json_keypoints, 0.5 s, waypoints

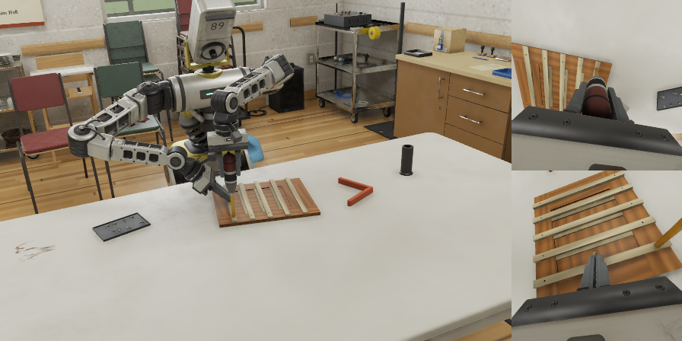R 377 -73 32, 25 67 -70, 94 -34 0, 2. L 484 -97 166, 1 0 -100, -26 -97 0, 36. Base. Camera 1744 -518 734, -85 34 -39, 39 92 -5
{"right": {"points": [347.1, -153.2, 116.3, 366.5, -68.9, 32.4, 386.9, -76.3, 32.4]}, "left": {"points": [482.6, -96.7, 285.5, 476.3, -123.8, 165.5, 490.8, -69.5, 165.6]}, "base": [0.0, 0.0, 0.000]}

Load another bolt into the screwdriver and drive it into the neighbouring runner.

{"right": {"points": [347.8, -153.7, 113.9, 367.6, -70.5, 29.1, 386.6, -77.4, 29.2]}, "left": {"points": [482.7, -97.1, 288.4, 481.0, -106.3, 168.3, 486.2, -87.0, 168.4]}, "base": [-0.1, 0.0, 0.000]}
